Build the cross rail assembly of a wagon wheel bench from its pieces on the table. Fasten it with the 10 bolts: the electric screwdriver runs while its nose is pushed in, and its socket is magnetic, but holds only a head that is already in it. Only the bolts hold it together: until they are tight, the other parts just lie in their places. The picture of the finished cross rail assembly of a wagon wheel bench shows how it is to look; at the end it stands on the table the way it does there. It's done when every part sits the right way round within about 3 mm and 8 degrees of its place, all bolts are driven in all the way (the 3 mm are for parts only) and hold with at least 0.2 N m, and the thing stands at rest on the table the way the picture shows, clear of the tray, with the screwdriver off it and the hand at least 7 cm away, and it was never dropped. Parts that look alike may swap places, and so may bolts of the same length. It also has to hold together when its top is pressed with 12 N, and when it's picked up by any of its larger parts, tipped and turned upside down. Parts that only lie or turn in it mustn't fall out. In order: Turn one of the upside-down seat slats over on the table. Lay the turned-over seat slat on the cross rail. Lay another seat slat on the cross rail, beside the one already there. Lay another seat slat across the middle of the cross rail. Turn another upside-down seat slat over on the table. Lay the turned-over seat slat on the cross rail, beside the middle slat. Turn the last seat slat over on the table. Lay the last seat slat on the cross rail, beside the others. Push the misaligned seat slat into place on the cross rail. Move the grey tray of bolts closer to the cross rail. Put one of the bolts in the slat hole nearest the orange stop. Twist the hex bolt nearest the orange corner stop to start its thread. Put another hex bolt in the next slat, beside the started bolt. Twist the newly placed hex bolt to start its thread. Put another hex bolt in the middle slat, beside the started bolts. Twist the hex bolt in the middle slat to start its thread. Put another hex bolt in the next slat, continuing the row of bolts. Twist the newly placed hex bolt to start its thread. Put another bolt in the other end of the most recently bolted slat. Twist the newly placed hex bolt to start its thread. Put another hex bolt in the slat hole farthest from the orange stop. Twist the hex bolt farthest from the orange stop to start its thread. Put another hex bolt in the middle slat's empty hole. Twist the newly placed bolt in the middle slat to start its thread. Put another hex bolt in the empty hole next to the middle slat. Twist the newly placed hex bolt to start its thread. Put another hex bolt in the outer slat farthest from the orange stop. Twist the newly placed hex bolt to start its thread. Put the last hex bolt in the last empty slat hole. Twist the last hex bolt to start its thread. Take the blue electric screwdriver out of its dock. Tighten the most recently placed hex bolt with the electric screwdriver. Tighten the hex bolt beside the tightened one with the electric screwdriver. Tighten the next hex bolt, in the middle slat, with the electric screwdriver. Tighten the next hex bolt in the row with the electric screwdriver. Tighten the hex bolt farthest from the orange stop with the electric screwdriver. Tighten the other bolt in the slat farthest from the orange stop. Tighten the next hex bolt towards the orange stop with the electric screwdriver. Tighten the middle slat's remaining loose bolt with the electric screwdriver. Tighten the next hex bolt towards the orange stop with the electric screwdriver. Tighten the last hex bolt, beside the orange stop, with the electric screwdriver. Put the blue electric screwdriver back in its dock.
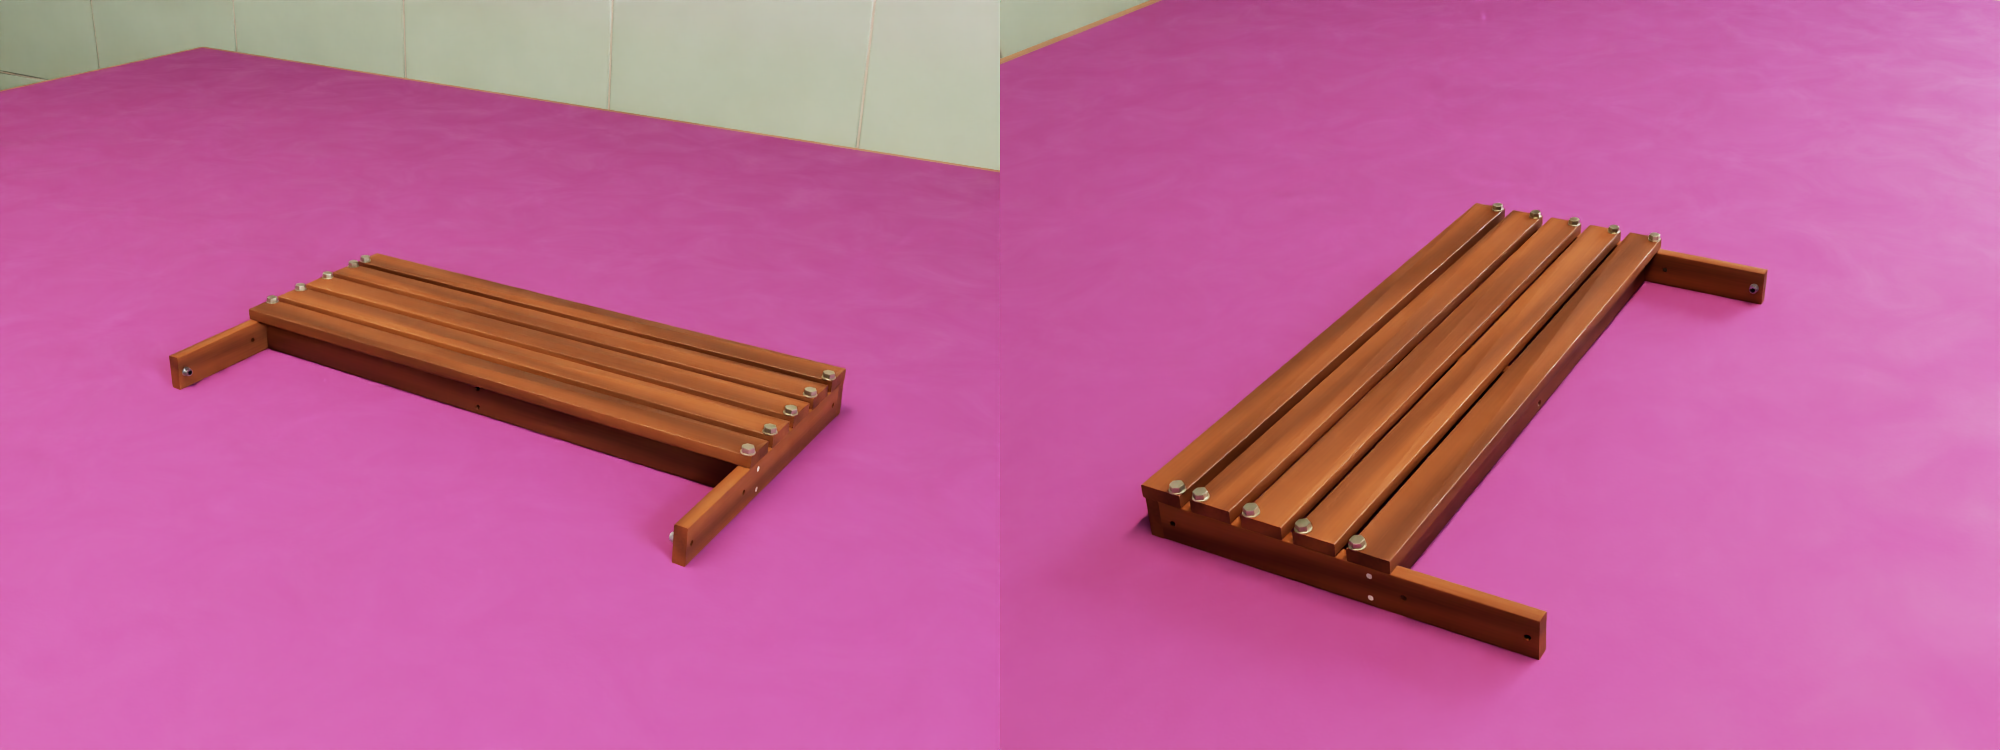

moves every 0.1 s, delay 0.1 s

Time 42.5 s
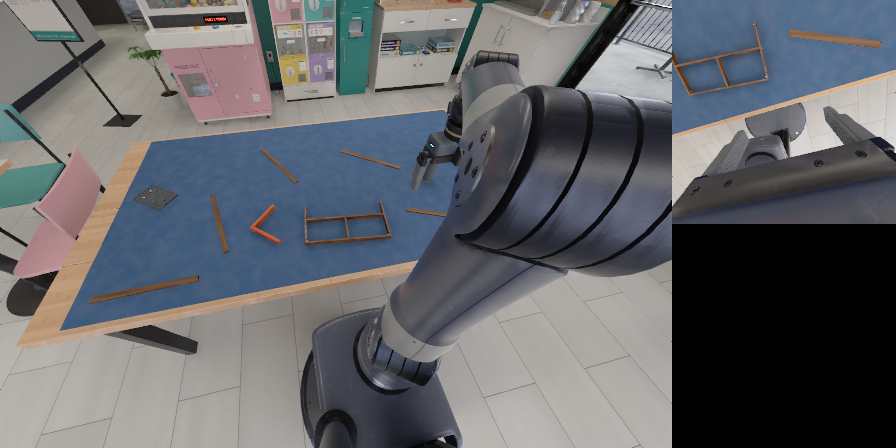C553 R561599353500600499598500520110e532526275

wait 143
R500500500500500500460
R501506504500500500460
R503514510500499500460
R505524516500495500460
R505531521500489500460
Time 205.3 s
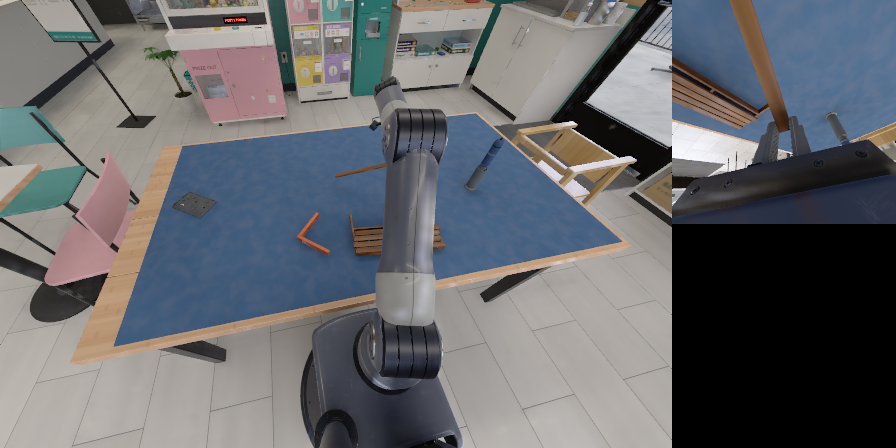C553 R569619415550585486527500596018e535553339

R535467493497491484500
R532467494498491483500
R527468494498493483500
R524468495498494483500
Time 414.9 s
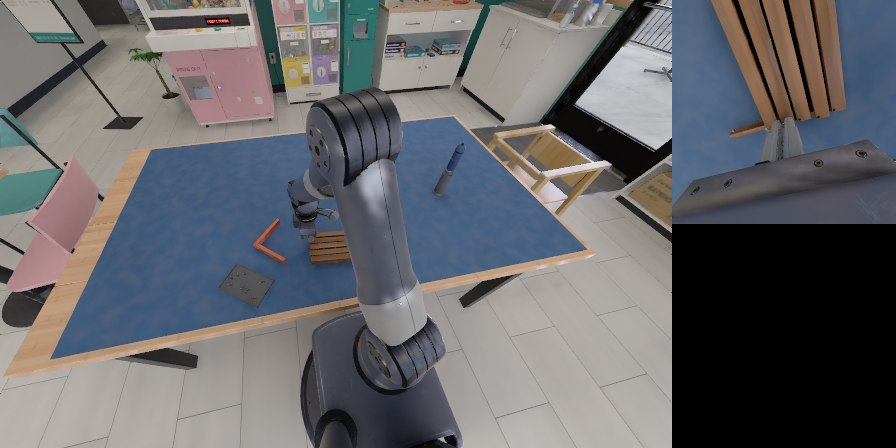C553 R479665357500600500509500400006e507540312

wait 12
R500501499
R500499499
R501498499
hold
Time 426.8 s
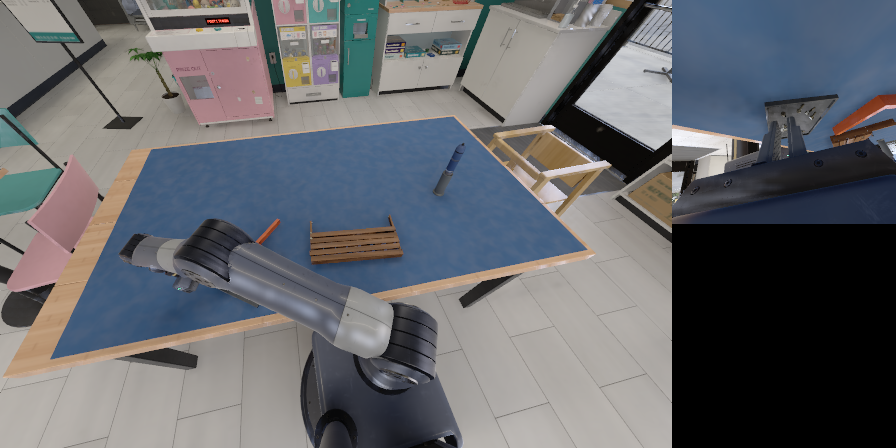C553 R419668319564576493510500599012e453584299

R501503502
R501504500
R501504499
R501502500
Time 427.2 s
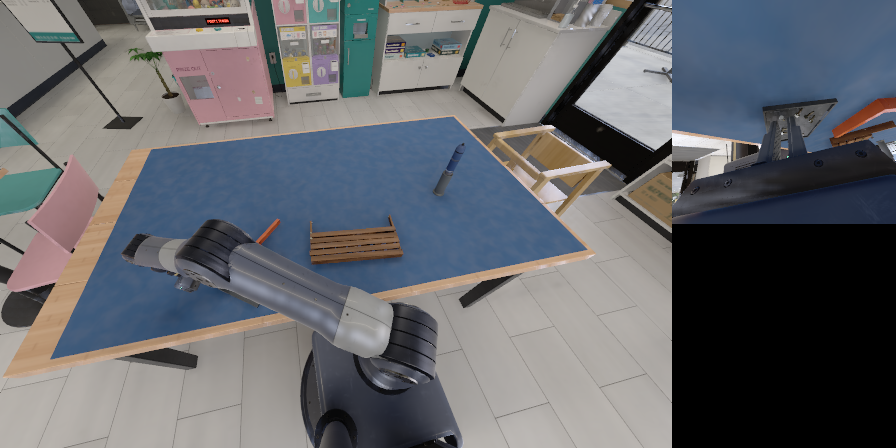C553 R419670319564576493510500599012e452585299

R501501500
hold
R500500499500500500497
hold
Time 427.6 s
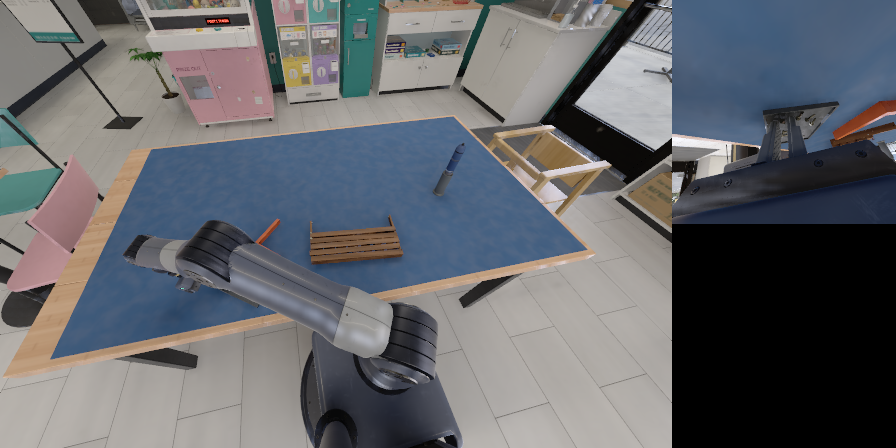C553 R419670320564576493510500599011e452586299

R501500500500500500497
hold
hold
hold
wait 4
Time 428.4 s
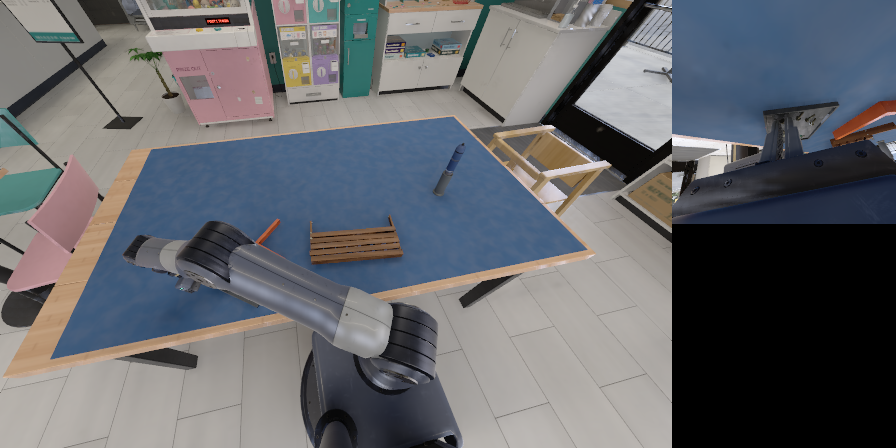C553 R419670320565576493510500599006e452586299

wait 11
R502495500
R505486501
R512479505504505501500
R521477511510515500500
R527479514516525500500
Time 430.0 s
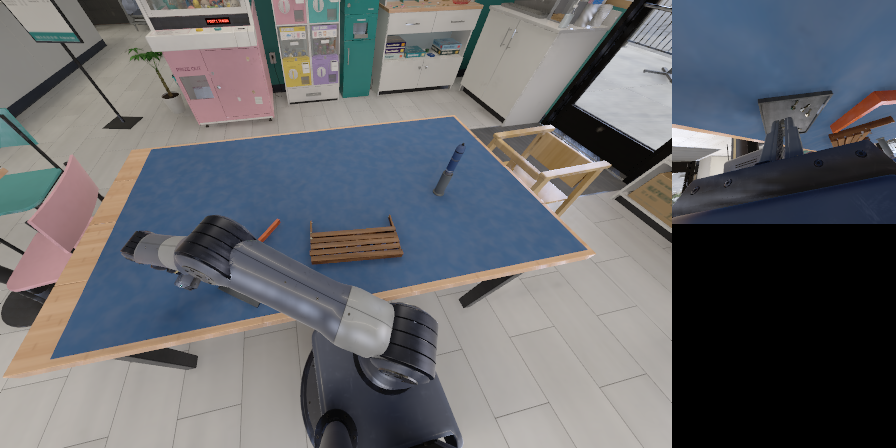C553 R422664321564577493516496599006e457577300

R528486514521531500500
R527491513523534500500
R525494514523534500500
R526495514523534500500
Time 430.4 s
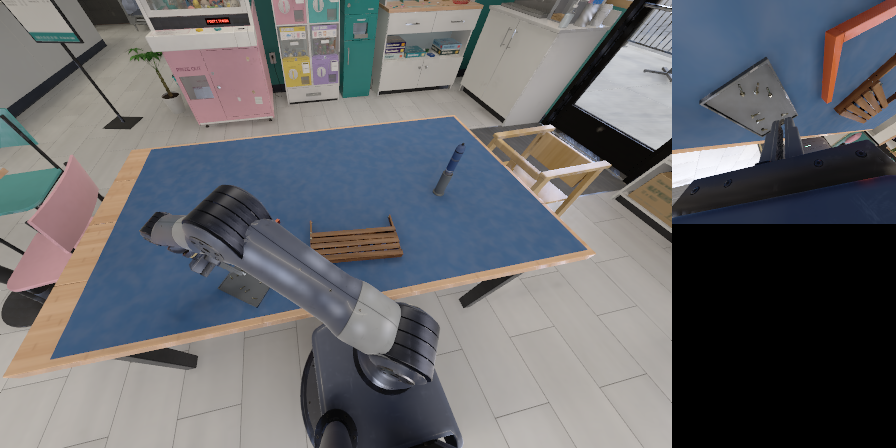C553 R434659327559580489558467575006e465565304

R526496514524535499500
R526497514524535499500
R526497514523534500500
R527497515523534500500
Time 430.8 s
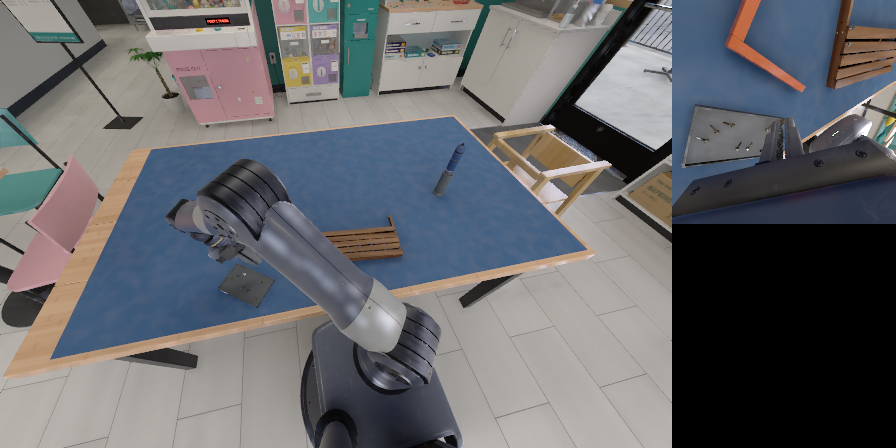C553 R445658334554584489584449520006e474557306

R527497515524535500500
R527497515524535500500
R527496515523534500500
R528496515524535500500
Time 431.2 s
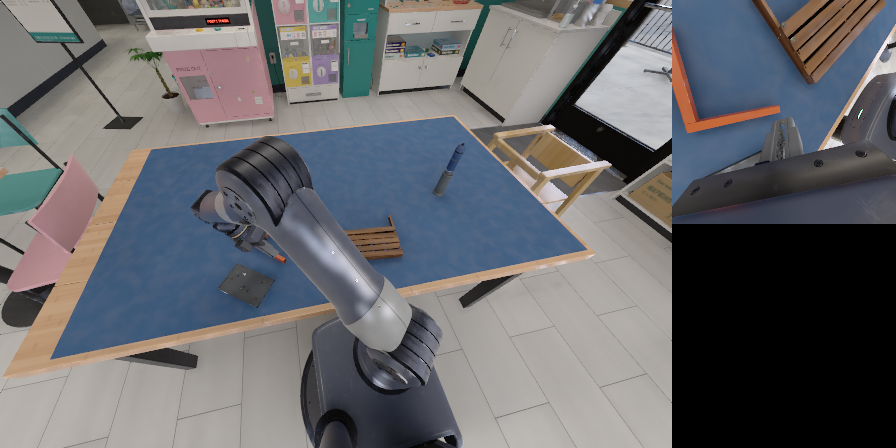C553 R456657341549587493578453458006e483550308

R527497514524534500500
R528497515524535499500
R528497516523535499500
R529499516521531500500
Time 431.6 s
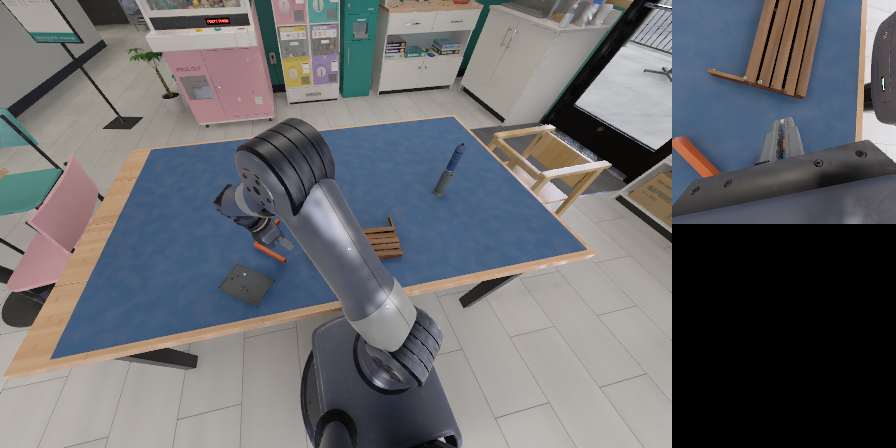C553 R468656348547588500542478412006e489546308

R530504516517524500500
R525509513512516500500
R512513506505507500500
R504512501
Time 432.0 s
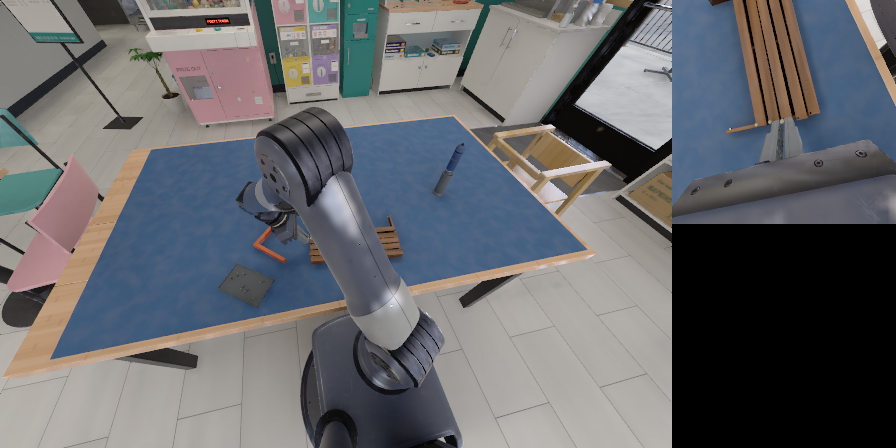C553 R479658351548588504512499401006e492545309

R501506500
hold
hold
hold
hold
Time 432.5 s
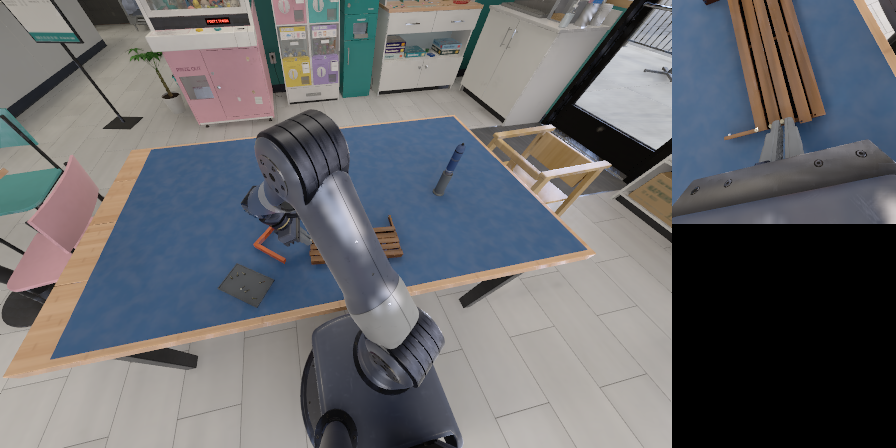C553 R479660351548588504512499401006e492545310

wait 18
R501501500
R501503500
R501504500
R501504499
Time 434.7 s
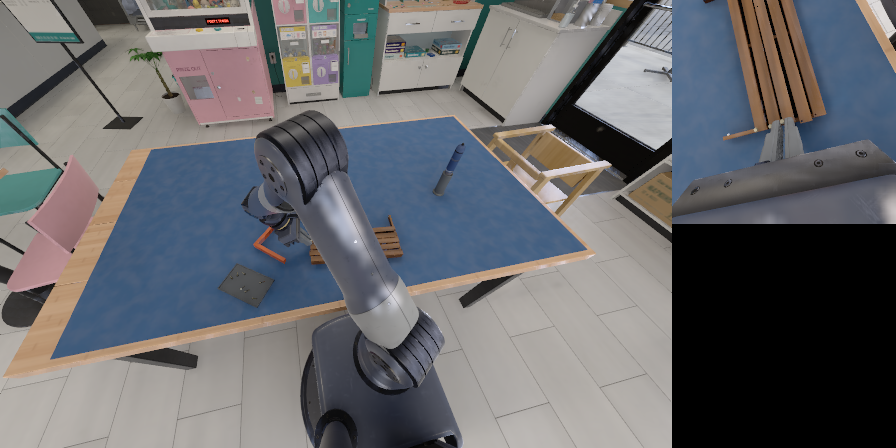C553 R479661352548588504512499401006e491546310

R502504499
R501504500
R501503500
R501502499
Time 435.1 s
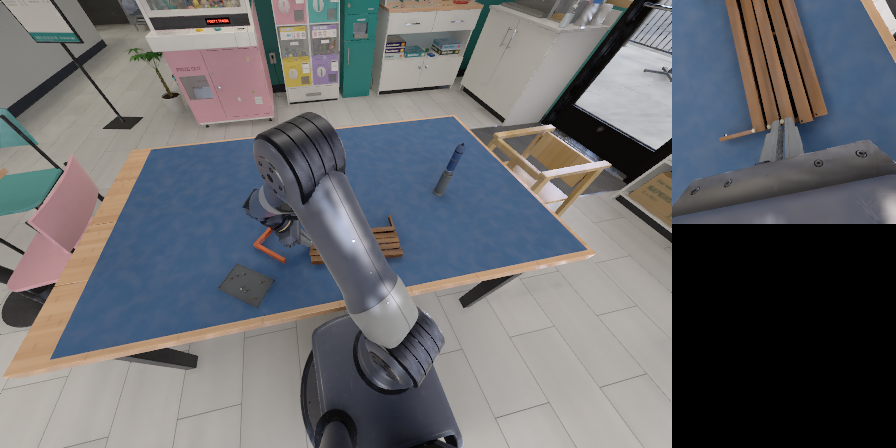C553 R479663352548588505512499401006e490547311

hold
R501501500500500499500
R501501500501500497500
R501500499501500495500
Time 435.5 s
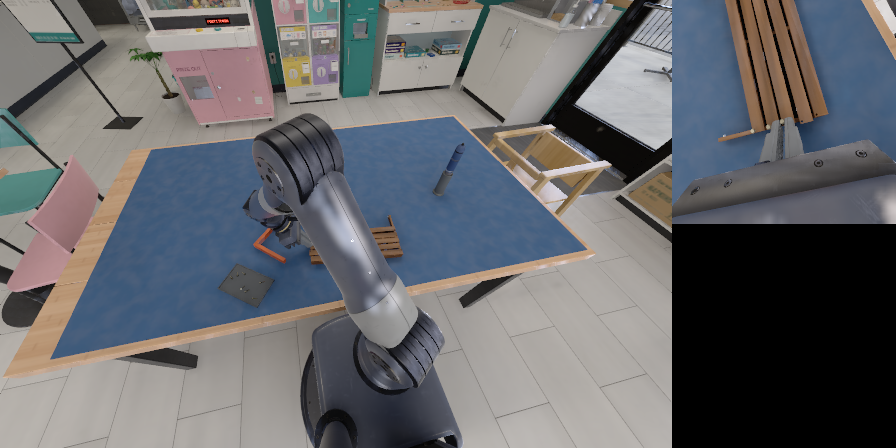C553 R479664352550587505512499401006e489548311

R500499499501500493500
R500500500501500492500
R500501500501500492500
R501501500500500493500
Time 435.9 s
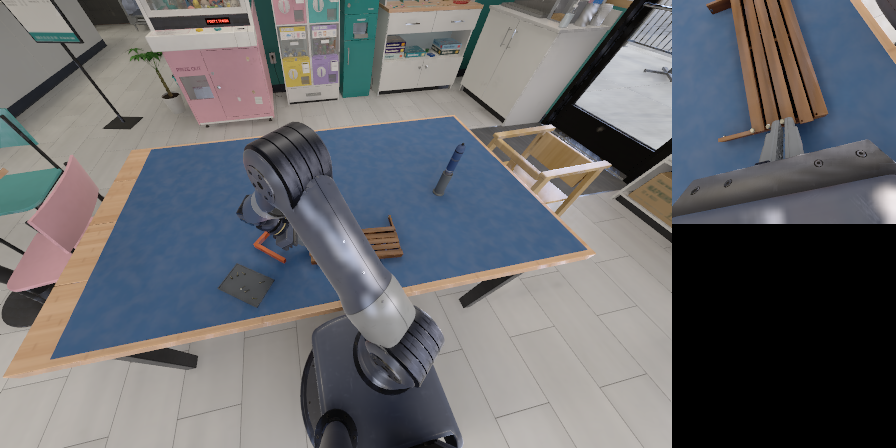C553 R479664352559580506511499401006e485552312

R501501499500500494500
R501500499501500495500
R501500499
R501501499
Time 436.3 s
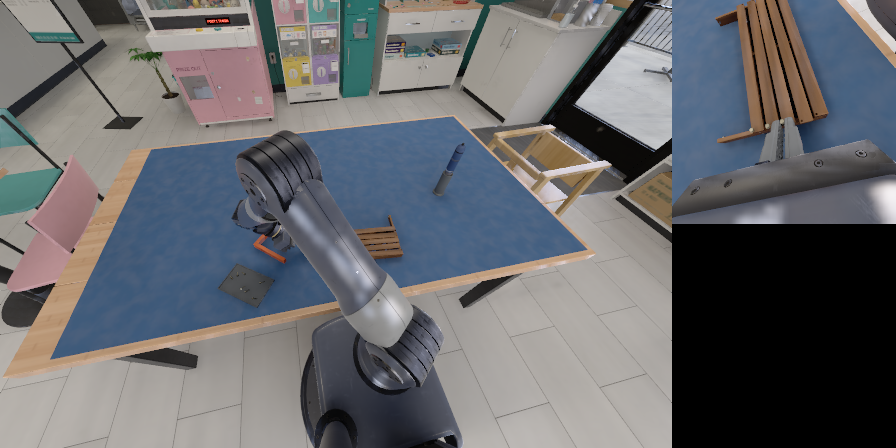C553 R479665354565576507511499401006e482555315

R501501498
R501501499
R501502500
hold
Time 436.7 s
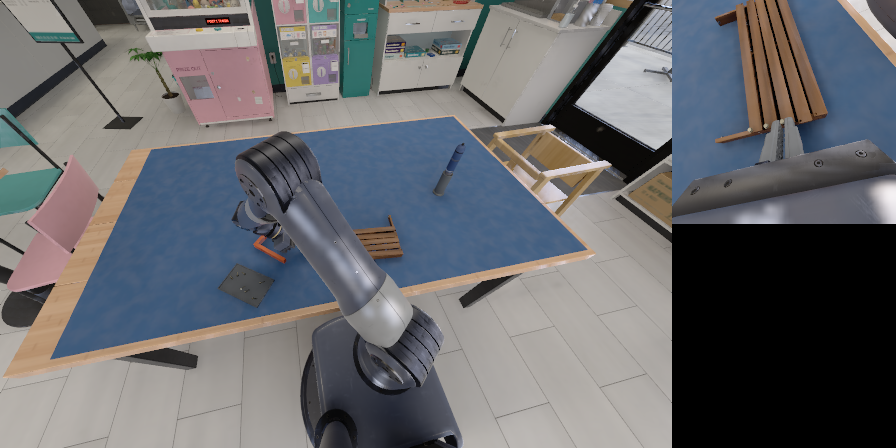C553 R479666353565576507511499401006e482556315

R501501500
R501501499
R501501499
hold
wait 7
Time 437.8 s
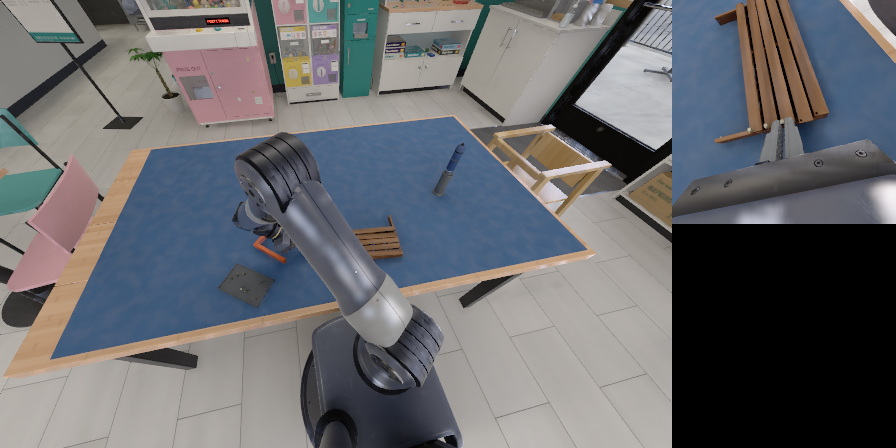C553 R479666351565576507511499401006e481555313

hold
hold
R501501499499500500505
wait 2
R501500500500500501500
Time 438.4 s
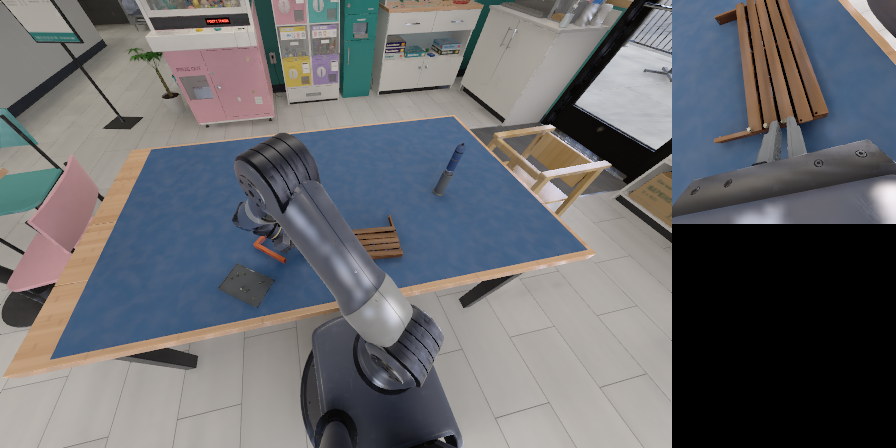C553 R479667353565575506511498401011e481556316

hold
hold
R502498499500500501500
R502495499500500504500
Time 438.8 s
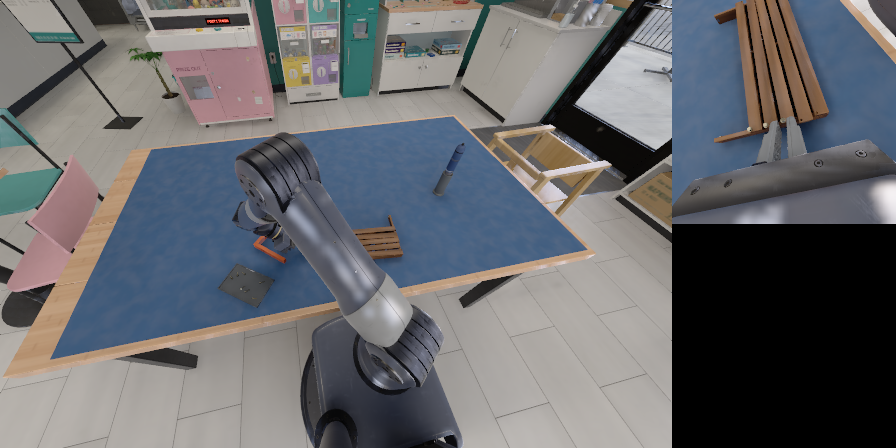C553 R479667354565576506512499401011e482556315

R502493500499500508500
R502495500499500514500
R503497500499500519500
R502497500498500522500
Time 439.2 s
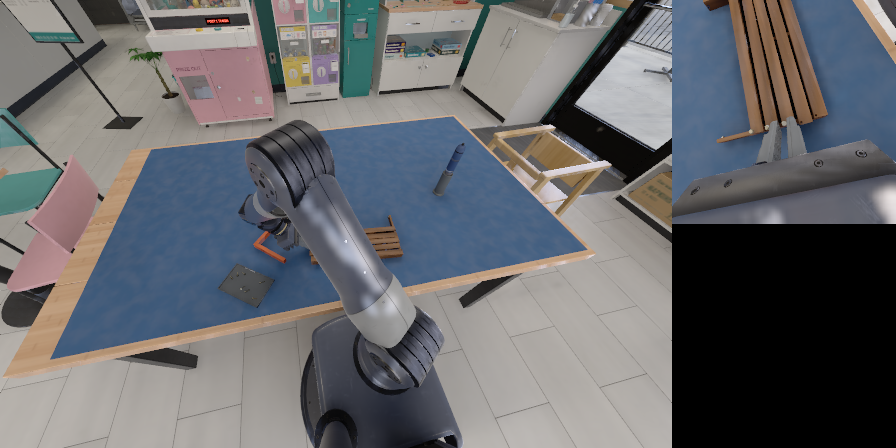C553 R480665353548587505512499401011e490548313

R502496500498500523500
R502496500498500524500
R502496500498500522500
R502495501498500521500
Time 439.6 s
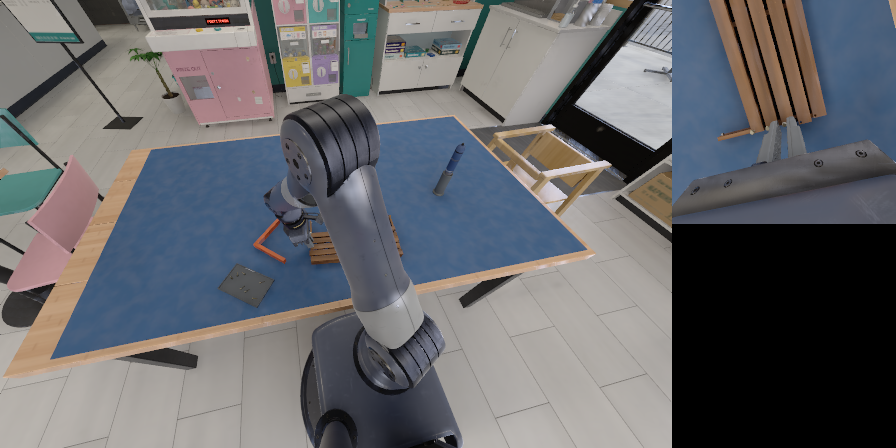C553 R480663351516599502512500401011e503539308

R501496501498495517500
R501498500499484509500
R500499499499470502500
R500499499500457500500
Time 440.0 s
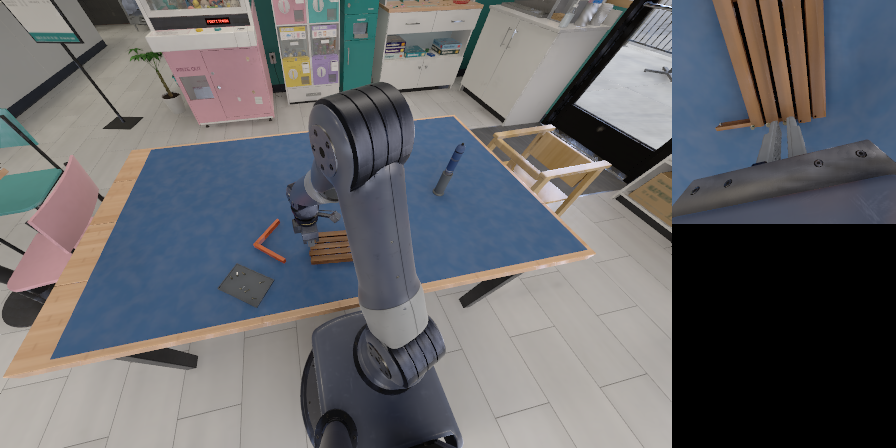C553 R480662351500600500536500407011e508537307

R501500500500450500500
R501500500500447500500
R501500500501447500500
R501500499501447500500
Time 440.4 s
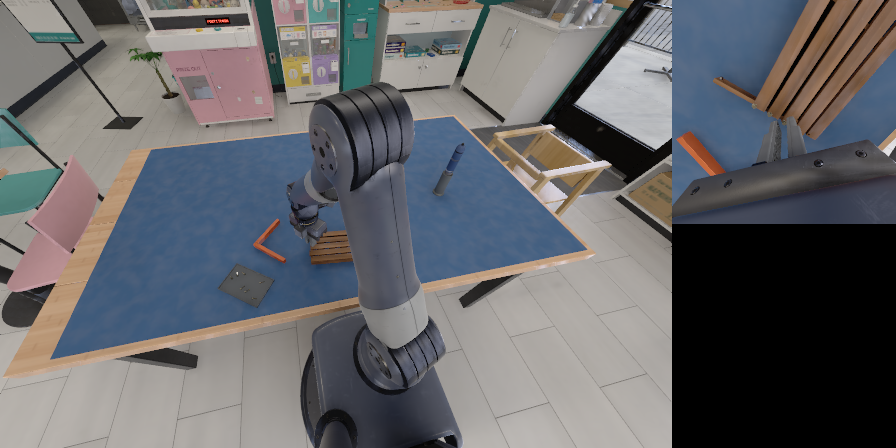C553 R480662351500600500591500459011e509537307

R501500499500446499500
R500500500500446499500
R500500500500447500500
R501500500500447500500
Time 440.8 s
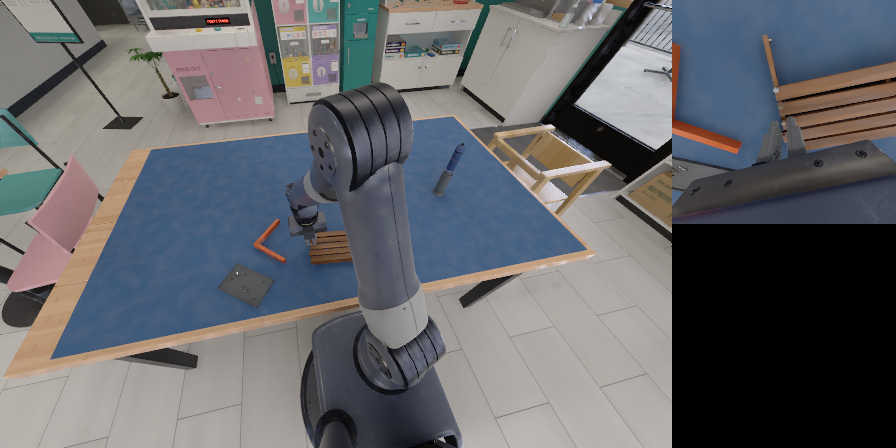C553 R480662351500600500592500539011e508537308

R501500500500447500500
R501500500500446500500
R501500499501446500500
R501500499501447500500
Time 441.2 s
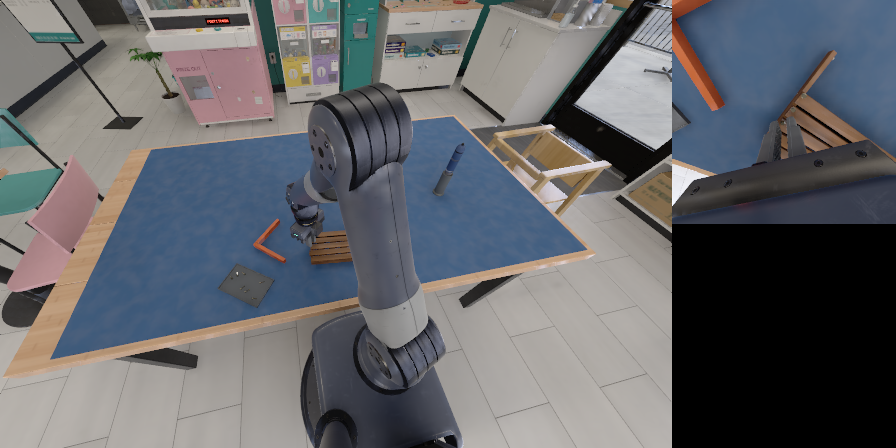C553 R480663351500600500535500594011e508537308

R501500500500447500500
R501500500500446500500
R500500499500447500500
R500500499501447500500
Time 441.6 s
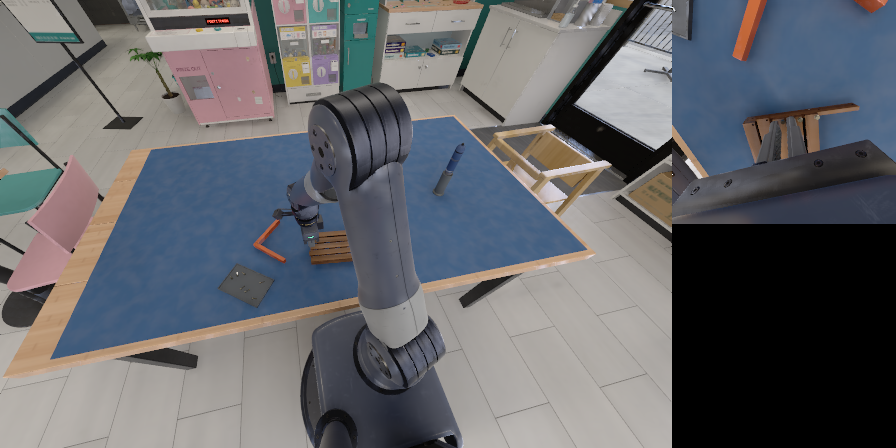C553 R480663351500600499457501590011e508537308

R501500500501446500500
R501500500500447500500
R501500500500446500500
R501500500500446500500
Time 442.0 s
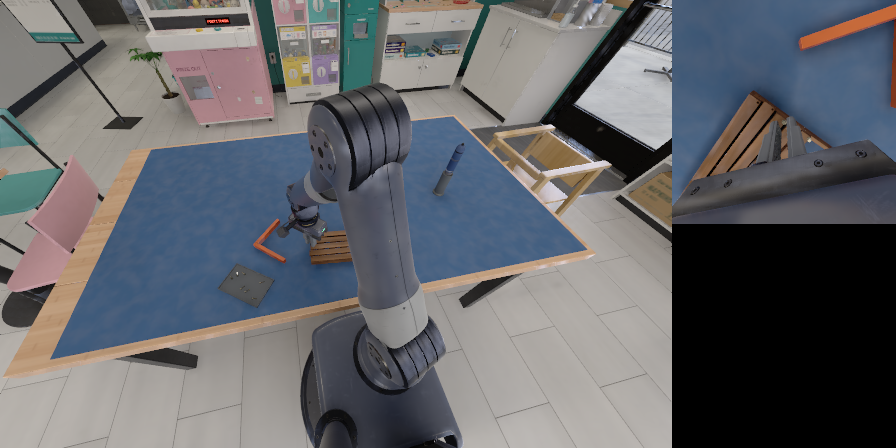C553 R480663351500600499405500530011e508537308

R501499500501451500500
R501499500501461500500
R500499499500472500500
R500500499500486500500
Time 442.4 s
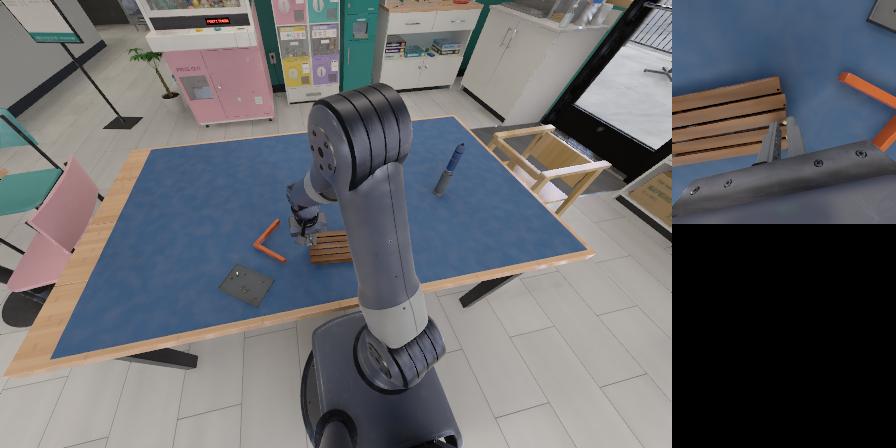C553 R480663351501600500404500471011e508537308

hold
hold
hold
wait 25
R501500500501500500500
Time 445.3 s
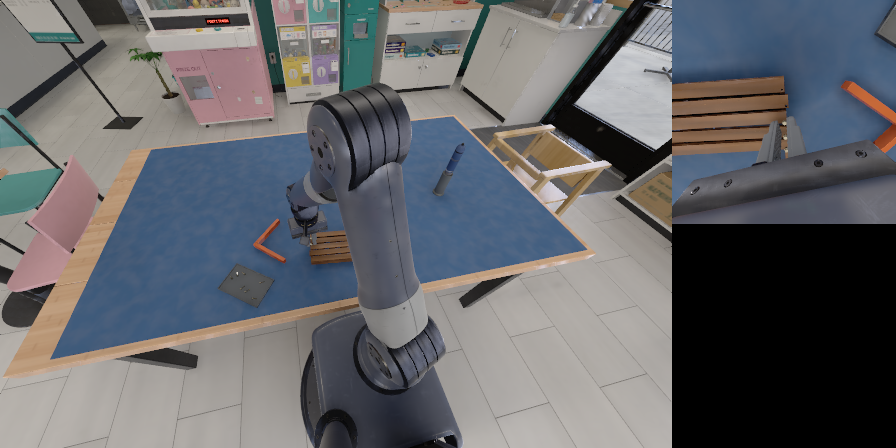C553 R480663351500600500405500468011e508537308

R500502499502500500500
R500503498503500499500
R500504499504500499500
R500503500
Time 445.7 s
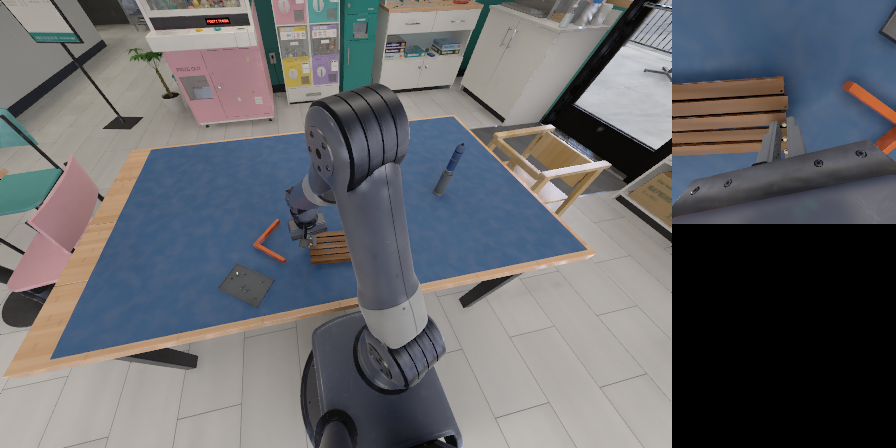C553 R480664351501600504405503468011e507537308

R501501500501500500500
hold
hold
R501499499500500500496
hold
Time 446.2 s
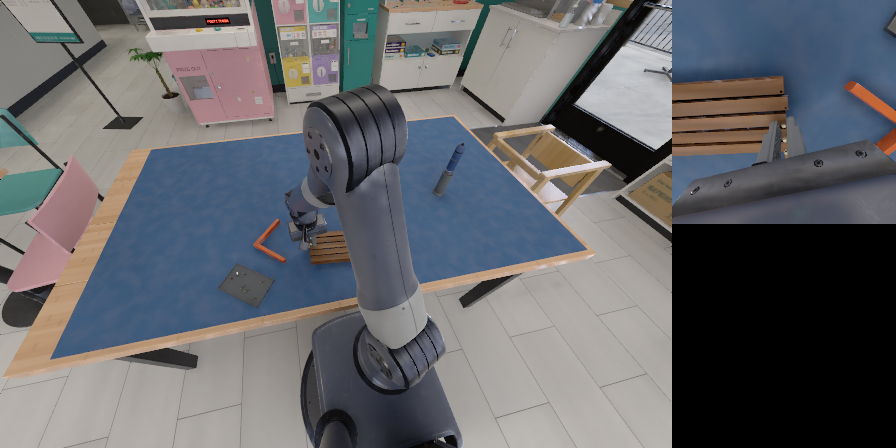C553 R480665351502600505405503468011e507537308

R500500500500500500497
R500500500
hold
hold
R501500500499500500500
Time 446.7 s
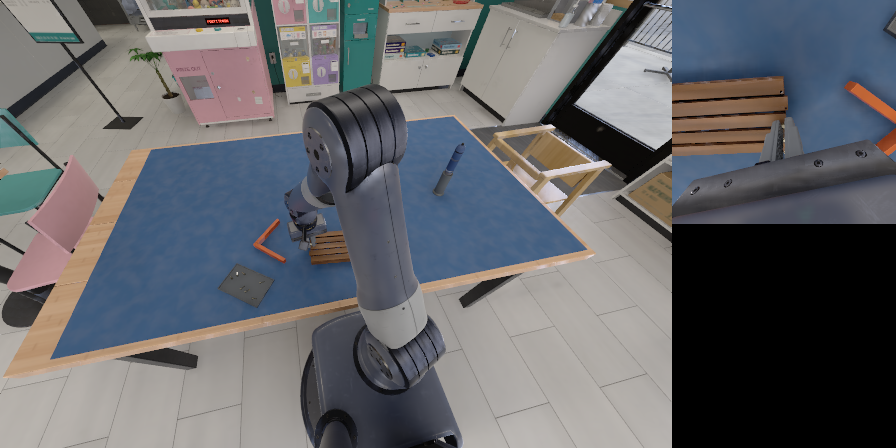C553 R480665351502600505405503468006e507537308

R501501500496500501500
R501502500495505502500
R501502500497517502500
R501502500499530501500
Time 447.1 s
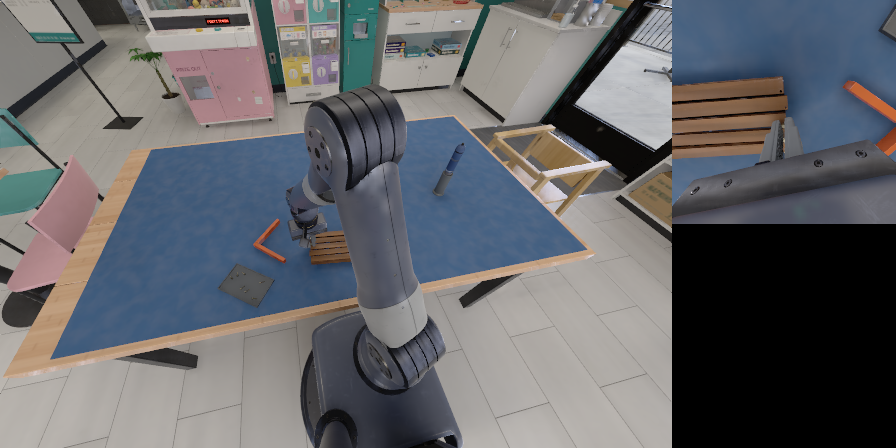C553 R480665351500600500403500474006e507538309

R500502500500543500500
R500502500500551500500
R500501499500553500500
R501501499500554500500
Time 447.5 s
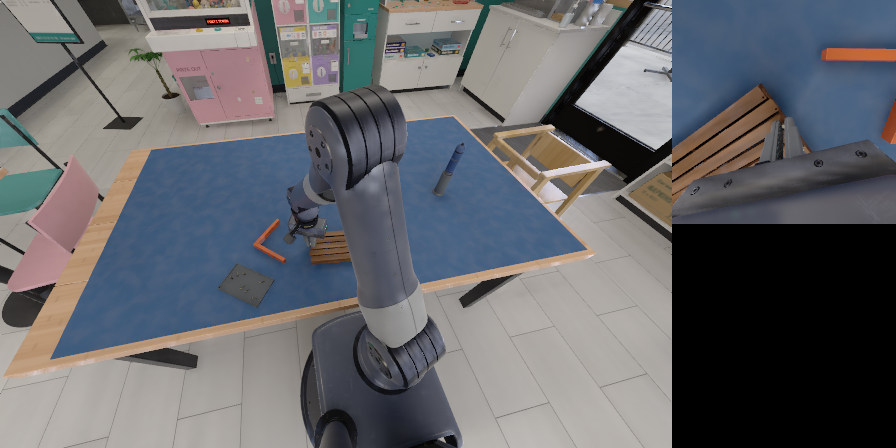C553 R480665351500600500408500539006e507538309

R501502499499555500500
R501502499499554500500
R501502500500555500500
R501502500500555500500
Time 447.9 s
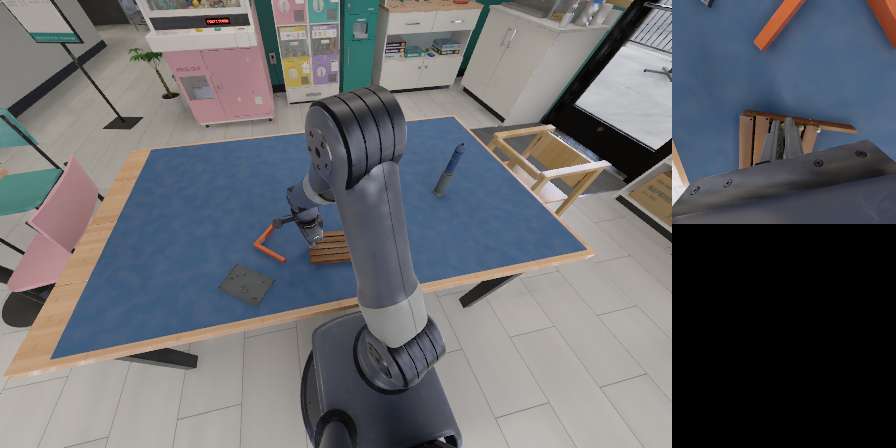C553 R480665351500600500466501594006e507538309

R501502500500555501500
R501502500500555501500
R501501500499555500500
R501501500499555500500
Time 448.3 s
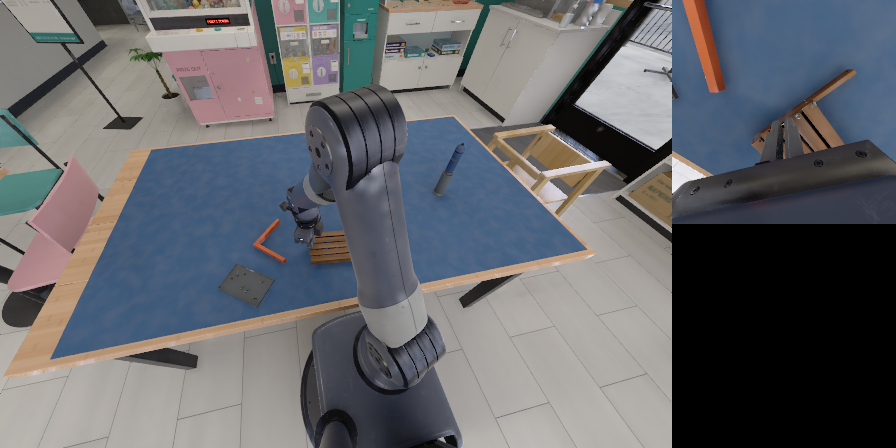C553 R480665351500600500546500589006e507538309

R501501499500555500500
R501501499500554500500
R501501499500554500500
R501501499499555500500
